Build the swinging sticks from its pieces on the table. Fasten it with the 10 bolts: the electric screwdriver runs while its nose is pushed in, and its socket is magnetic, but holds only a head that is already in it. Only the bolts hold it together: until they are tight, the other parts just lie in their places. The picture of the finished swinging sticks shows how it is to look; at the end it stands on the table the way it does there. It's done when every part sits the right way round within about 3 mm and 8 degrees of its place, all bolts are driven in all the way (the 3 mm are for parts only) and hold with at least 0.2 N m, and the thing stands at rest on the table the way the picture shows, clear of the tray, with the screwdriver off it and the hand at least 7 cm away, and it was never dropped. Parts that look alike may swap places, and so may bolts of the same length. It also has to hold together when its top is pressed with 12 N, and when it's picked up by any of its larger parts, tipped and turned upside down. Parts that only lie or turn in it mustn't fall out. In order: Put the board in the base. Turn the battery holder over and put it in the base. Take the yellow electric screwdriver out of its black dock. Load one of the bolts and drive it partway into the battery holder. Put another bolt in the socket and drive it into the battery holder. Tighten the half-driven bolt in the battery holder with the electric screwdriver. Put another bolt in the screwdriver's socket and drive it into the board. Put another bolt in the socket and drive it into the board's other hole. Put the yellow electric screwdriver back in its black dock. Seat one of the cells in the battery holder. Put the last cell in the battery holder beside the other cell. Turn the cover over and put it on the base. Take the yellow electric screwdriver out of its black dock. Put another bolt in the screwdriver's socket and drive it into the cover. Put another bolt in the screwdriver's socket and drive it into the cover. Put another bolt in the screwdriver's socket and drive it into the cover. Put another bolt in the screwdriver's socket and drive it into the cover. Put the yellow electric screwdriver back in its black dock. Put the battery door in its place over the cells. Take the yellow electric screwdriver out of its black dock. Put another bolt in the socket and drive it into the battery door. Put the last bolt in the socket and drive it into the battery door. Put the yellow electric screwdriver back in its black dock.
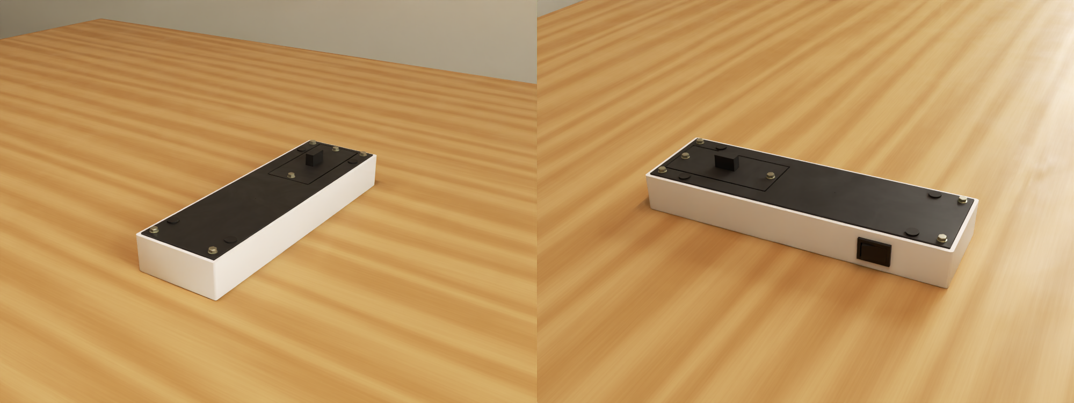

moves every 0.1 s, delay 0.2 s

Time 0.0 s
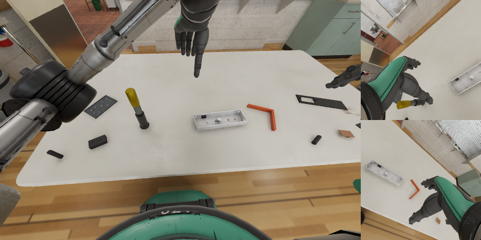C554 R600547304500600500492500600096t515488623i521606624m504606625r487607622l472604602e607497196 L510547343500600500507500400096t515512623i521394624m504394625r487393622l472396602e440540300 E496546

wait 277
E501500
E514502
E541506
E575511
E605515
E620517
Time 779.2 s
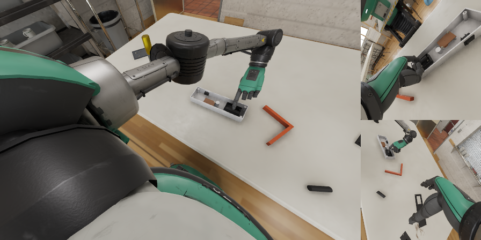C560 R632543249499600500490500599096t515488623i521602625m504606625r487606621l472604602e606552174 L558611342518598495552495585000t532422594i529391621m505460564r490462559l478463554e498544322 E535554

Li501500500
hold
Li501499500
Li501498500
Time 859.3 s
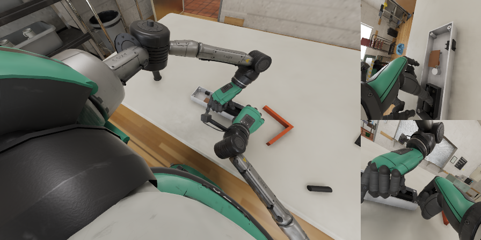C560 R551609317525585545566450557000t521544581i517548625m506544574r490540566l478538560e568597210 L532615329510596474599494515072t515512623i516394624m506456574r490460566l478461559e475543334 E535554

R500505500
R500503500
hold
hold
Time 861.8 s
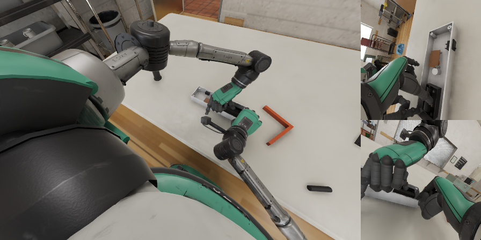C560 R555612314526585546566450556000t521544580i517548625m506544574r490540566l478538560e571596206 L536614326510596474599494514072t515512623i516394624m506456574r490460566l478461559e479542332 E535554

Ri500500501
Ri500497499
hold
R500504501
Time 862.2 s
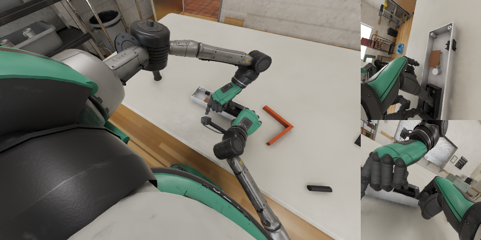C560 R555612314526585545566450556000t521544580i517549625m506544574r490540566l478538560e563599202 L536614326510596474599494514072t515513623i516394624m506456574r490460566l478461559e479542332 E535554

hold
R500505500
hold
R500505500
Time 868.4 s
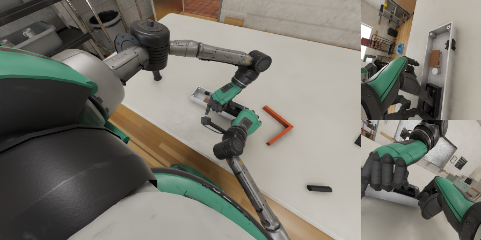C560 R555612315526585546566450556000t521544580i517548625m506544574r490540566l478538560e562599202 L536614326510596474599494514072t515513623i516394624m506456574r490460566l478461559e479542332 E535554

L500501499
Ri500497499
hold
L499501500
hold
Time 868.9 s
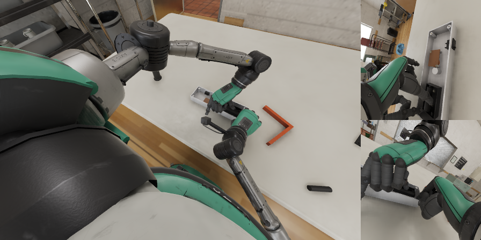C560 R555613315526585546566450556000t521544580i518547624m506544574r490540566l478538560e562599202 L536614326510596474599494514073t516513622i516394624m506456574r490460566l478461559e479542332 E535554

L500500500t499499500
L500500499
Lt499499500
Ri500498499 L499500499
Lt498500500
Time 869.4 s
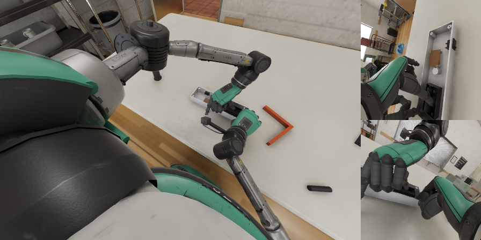C560 R555613315526585546566450556000t521544580i517547624m506544574r490540566l478538560e562599202 L536614326510596474599494515073t516514622i516394624m506456574r490460566l478461559e479542332 E535554

Lt498501499
L500499499t497502499
hold
L500500500t498501499
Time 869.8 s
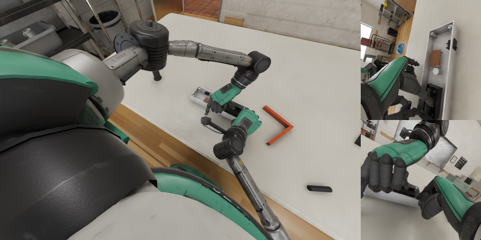C560 R555613315526585546566450556000t521544580i517547624m506544574r490540566l478538560e562599202 L536614326510596474599494515075t515515621i516394624m506456574r490460566l478461559e478542332 E535554

Lt500498501
Lt502497502
Lt502498502
Lt502497502
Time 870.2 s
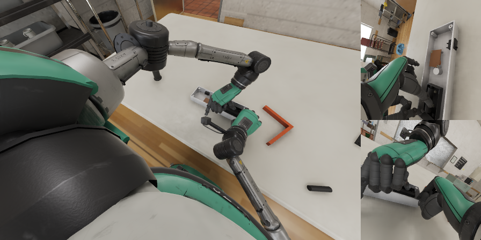C560 R555613315526585546566450556000t521544580i517547624m506544574r490540566l478538560e562599202 L536614325510596474599494514076t513516621i516394624m506456574r490460566l478461559e478542332 E535554

Lt501496502e497510499
Ri500499500 Lt501495502
hold
Ri499501500 Lt501495502
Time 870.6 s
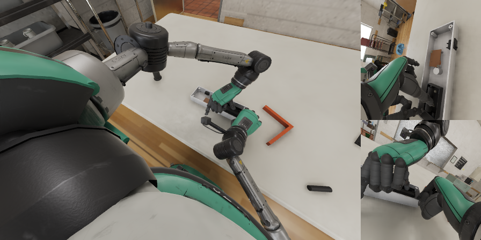C560 R555612315526585546566450556000t521544580i517547624m506544574r490540566l478538560e562599202 L536614325510596474599494514074t515515622i516394624m506456574r490460566l478461559e478543332 E535554

Lt501495501
Lt501494502
Ri499502500
Lt500494502
hold
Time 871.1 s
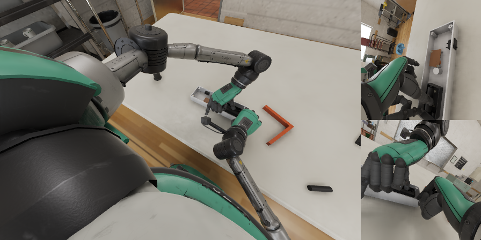C560 R555612315526585546566450556000t521544580i517547624m506544574r490540566l478538560e562599202 L536613325510596474599494514074t516514622i516394624m506456574r490460566l478461559e477544332 E535554

Lt500494502
hold
Lt500493502
Ri499503500
hold
L499501500
Ri499504501 Lt499493502
hold
Ri499505501
hold
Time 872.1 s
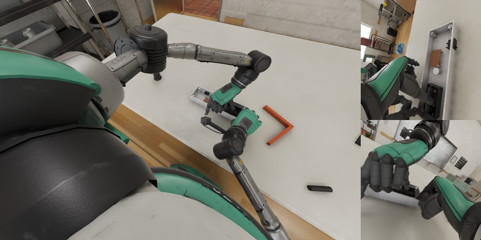C560 R555612315526585546566450556000t521544580i517548624m506544574r490540566l478538560e562599202 L536613325510596474599493515073t515513623i516394624m506456574r490460566l478461559e477544332 E535554

Ri498505501 Lt499492502
Ri498506501
hold
Ri498506501
Ri498507501
Lt499492502
hold
Ri498507501 Lt499491503
Ri498507501
Ri498508501
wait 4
Ri498508502
hold
Ri498508501
Ri499505500
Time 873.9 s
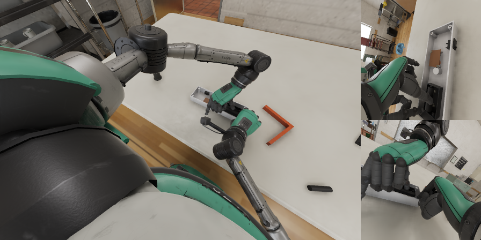C560 R554612314526585546566450556000t521544580i517549625m506544574r490540566l478538560e562599202 L536613326510596474599493515072t515512623i516394624m506456574r490460566l478461559e477544332 E535554

hold
hold
Ri499503500 Lt500497501
R501505500i499503500
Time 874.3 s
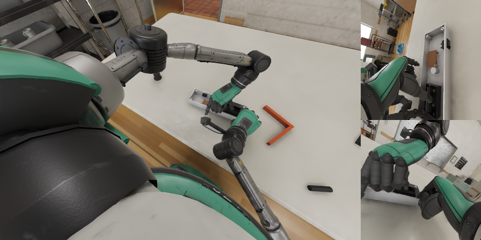C560 R555612314526585546566450556000t521544580i516552626m506543574r490540566l478538560e562599202 L535613325510596474599493515068t515509624i516394624m506456574r490460566l478461559e477544332 E535554

Ri499502500 Lt500498500
Lt500499500
hold
Ri499501500 Lt499500500
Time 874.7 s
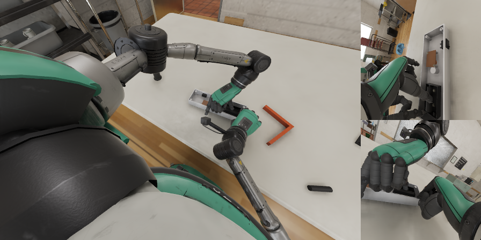C560 R555612314526585546566450556000t521544580i516552626m506543574r490540566l478538560e562599201 L535613325510596474599494515069t515509624i516394624m506456574r490460566l479461559e477544332 E535554

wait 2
Lt500500499
Ri499500499 Lt500501499
hold
Ri500500499 Lt500499500
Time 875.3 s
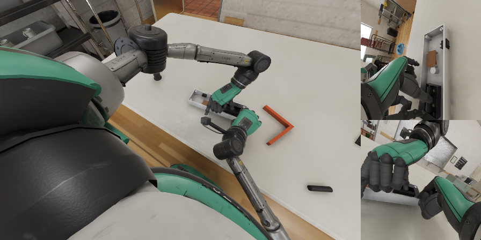C560 R555612314526585546566450556000t521544580i517552626m506543574r490540566l478538560e562599201 L535613325510596474599494515070t515510623i516394624m506456574r490460566l479461559e477544332 E535554

hold
R500506500 Lt500498501
Lt501496501
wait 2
Ri500500499 Lt500496501
Lt499498501
Lt499498500
Lt499499500
Lt499497500
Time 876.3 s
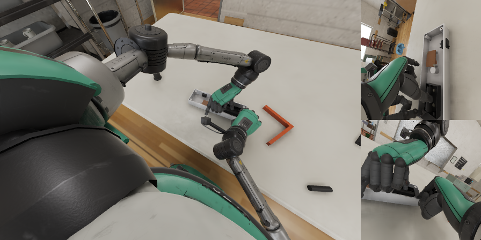C560 R555612315526585546566450556000t521544580i517551625m506543574r490540566l478538560e562599202 L535613325510596474599494515069t516509623i516394624m506456574r490460566l479461559e477544332 E535554

Lt499497501
hold
hold
Ri500500499
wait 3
Lt498498500
hold
Lt498497500
Lt499498500
hold
Lt499497501
hold
Lt498497501
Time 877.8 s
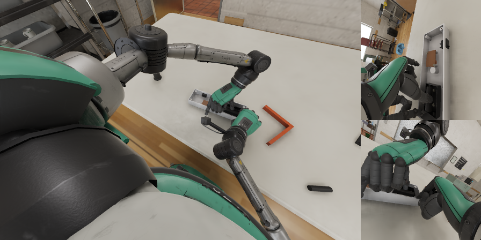C560 R551614318526585546566450556000t521544580i517550625m506543574r490540566l478538560e559600205 L532614328510596474599494515069t516509623i516394624m506456574r490460566l479461559e473545335 E535554

hold
hold
Lt498498500
hold
Lt498497500
Lt498498500
Lt498498500
Lt498497501
hold
hold
Lt498497500
Ri500501500 Lt498498500
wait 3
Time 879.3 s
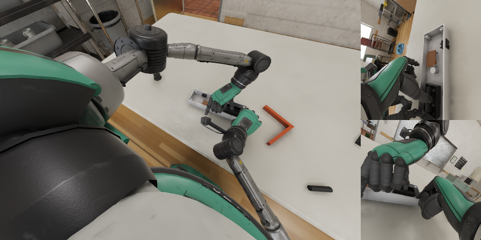C560 R551614318526585546566450556000t521544580i517550625m506543574r490540566l478538560e559600205 L532614328510596474599494515069t515509623i516394624m506456574r490460566l479461559e473545335 E535554

hold
Lt499497500
Lt499497501
hold
Lt498498500
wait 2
Ri499501500
hold
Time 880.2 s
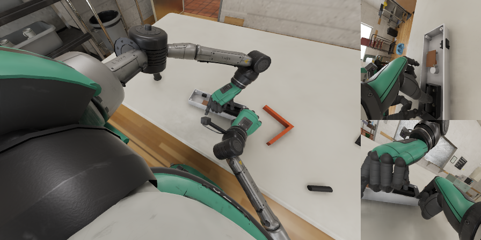C560 R555612315526585546566450556000t521544580i517551625m506543574r490540566l478538560e562599202 L535613325510596474599494515069t515510623i516394624m506456574r490460566l479461559e477544332 E535554

hold
hold
hold
hold
hold
hold
hold
hold
hold
hold
hold
hold
hold
hold
hold
hold
hold
hold
hold
hold
hold
Lt499498500
hold
hold
hold
hold
hold
hold
hold
hold
hold
hold
hold
hold
hold
Ri500500499
hold
hold
hold
hold
Ri499501500
hold
hold
hold
hold
hold
hold
hold
hold
hold
hold
hold
Ri499502500
hold
hold
hold
hold
hold
hold
hold
hold
hold
hold
hold
Ri500501500
hold
hold
hold
hold
Ri499500499
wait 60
Ri500500499
hold
hold
hold
Ri500501500
hold
hold
hold
hold
hold
hold
hold
hold
hold
hold
hold
hold
hold
hold
hold
hold
hold
hold
hold
hold
hold
hold
hold
hold
Ri499501500
hold
hold
hold
hold
hold
hold
hold
hold
hold
hold
hold
hold
hold
hold
hold
hold
hold
hold
hold
hold
hold
hold
hold
hold
hold
R500505500
R500504500 L501500501e502496500
R500501500 L501498501
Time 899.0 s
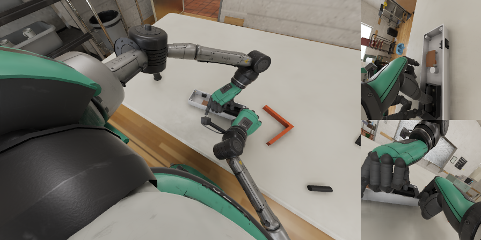C560 R555612315526585546566450556000t521544580i517551625m506543574r490540566l478538560e562599202 L535613325510596474599494515069t516509622i516394624m506456574r490460566l479461559e477544332 E535554

R501498500499500500500 L501495501e503490501
R502493499 L501490501t500501501
R503486497 L501484501t501504501e502481503
R504483496i499502500 L500479501e501477503
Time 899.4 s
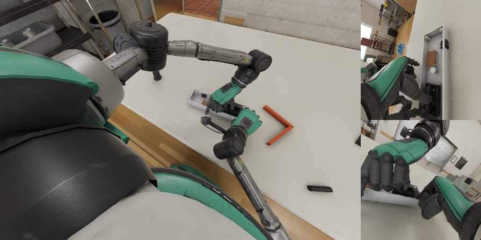C560 R551613317526585545566450557000t521544580i517549625m506543574r490540566l478538560e559600205 L532613329510596474599494515068t514508623i516394624m506456574r490460566l479461559e474543335 E535554

R505485497i500501500 L500476501e500474503
R504490498i500501500 L500478500t500501500
Ri500501500 L500484500e501484501
R500498500i500501500 L500490500
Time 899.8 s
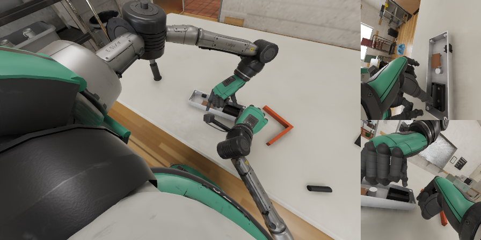C560 R553607316526585545566450557000t521544580i517547624m506543574r490540566l478538560e560599205 L532605329510596474599494515071t516512623i516394624m506456574r490460566l479461559e474535336 E535554

Ri500501500 L500495500
R500500500i500501500
Ri500501500
hold
Ri500501500
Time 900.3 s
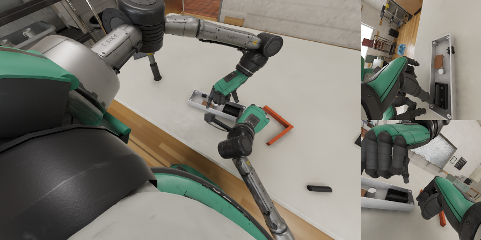C560 R553606316526585545566450557000t521544580i518545624m506543574r490540566l478538560e560599205 L532602329510596474599494515072t515513623i516394624m506456574r490460566l479461559e474530336 E535554

hold
Lt500497501i499503501
Ri500501500 Lt501479502i499513504
Lt504454489i499534505
Lt505450467i501544502
Lt504466457i503541498
Lt502488470i502523497l499500500
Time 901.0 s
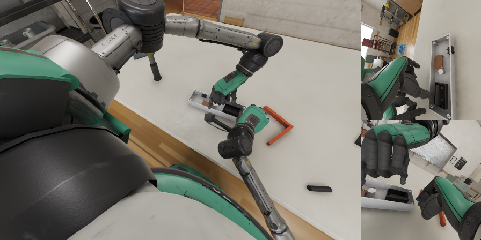C560 R553607316526585545566450557000t521544580i518545623m506543574r490540566l478538560e560599205 L532602329510596474599494515042t517490625i514409628m506456574r490460566l479461559e474531336 E535554

Lt501499487
Lt500500494i501506498
Lt500500496
hold
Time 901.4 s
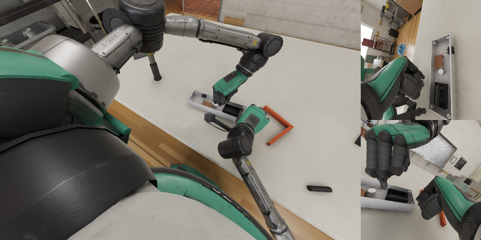C560 R553607316526585545566450557000t521544580i518545623m506543574r490540566l478538560e560599205 L532602329510596474599494515000t521456584i517448626m506456574r490460566l478461559e474531336 E535554

Li500501500
Li500501500
Li499500500
hold
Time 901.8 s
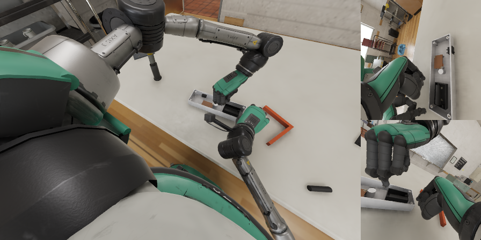C560 R553607316526585545566450557000t521544580i518545623m506543574r490540566l478538560e560599205 L532602329510596474599494515000t521456580i517452625m506456574r490460566l478461559e474531336 E535554

L500500501i500499500
L499500503502499501500e503494499
L498500506505497503500
L498499510507494505500i500498501e508489497
L497501513509493507500i500498501
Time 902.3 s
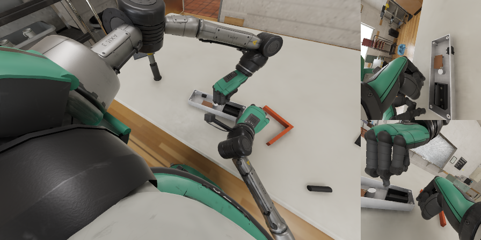C560 R553607316526585545566450557000t521544580i518545623m506543574r490540566l478538560e560599205 L532602330509596475599494515000t521456580i518454624m506456574r490460566l478461559e475530336 E535554

L497502515511492508500
L497506514510493507500
L498510511508494505500
L498514507505496503500
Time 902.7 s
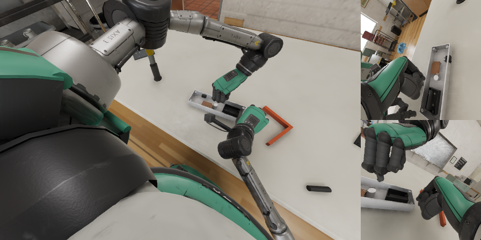C560 R557606313526585545566450556000t521544580i518545623m506543574r490540566l478538560e563598201 L535601331504599485598500522000t521456580i518453624m506456574r490460566l478461559e482526332 E535554

L499515503503498502500
L500513501
L500510499
L500506499
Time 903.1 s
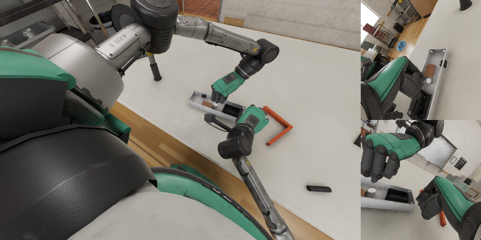C560 R557606313526585545566450556000t521544580i518545623m506543574r490540566l478538560e563598201 L533607336497600495595504530000t521456580i518453624m506456574r490460566l478461559e485529331 E535554

L500502500
hold
hold
hold
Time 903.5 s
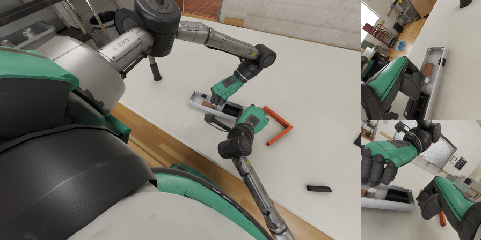C560 R557606313526585545566450556000t521544580i518545623m506543574r490540566l478538560e563598201 L534610336497600495595504530000t521456580i518453624m506456574r490460566l478461559e486531331 E535554

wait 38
L500500500499503499500
L499500500497508498500
L498501500496512497500
L498501499495515496500
L498502499495514496500
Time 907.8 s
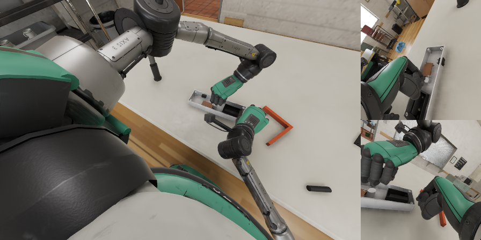C560 R557606313526585545566450556000t521544580i518545623m506543574r490540566l478538560e563598201 L534610336498600494597503525000t521456580i518453624m506456574r490460566l478461559e485530331 E535554

L498502500496512497500
L499504500498507498500
L500505500
L500505500
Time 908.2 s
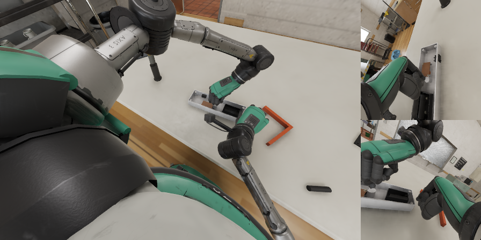C560 R557606313526585545566450556000t521544580i518545623m506543574r490540566l478538560e563598201 L533610335501599488600500508000t521456580i518453624m506456574r490460566l478461559e483530332 E535554

L500503500
hold
hold
hold
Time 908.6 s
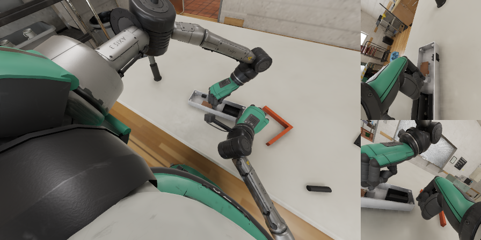C560 R557606313526585545566450556000t521544580i518545623m506543574r490540566l478538560e563598201 L533612335502599487600498504000t521456580i518453624m506456574r490460566l478461559e483530332 E535554

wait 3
L500500500
L500502500
L500504500
L500505499
Li499499500
L500505500499500500500
hold
